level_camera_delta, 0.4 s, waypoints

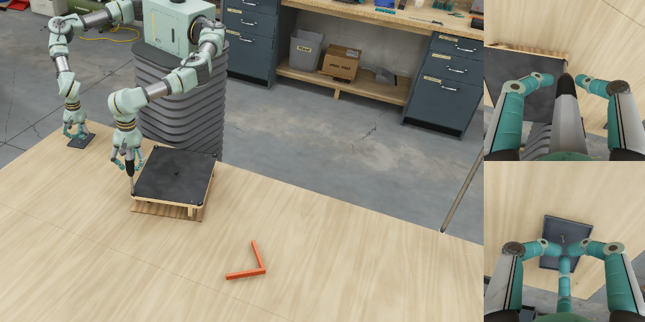R -621 1131 1551, 0 100 0, -88 0 47, 10, tips 0 -13 132, 11 7 133, -12 7 133. L -304 939 1152, 0 100 -1, -85 0 -53, 41, tips 0 27 146, 23 -13 146, -26 -17 146. Base. Camera 1162, 5 61 79, 100 -8 0

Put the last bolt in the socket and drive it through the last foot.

R500500500500500500499t500501500i500500500m501500500 L501508500500500499502t500502501i502498500m500502500 B500500500
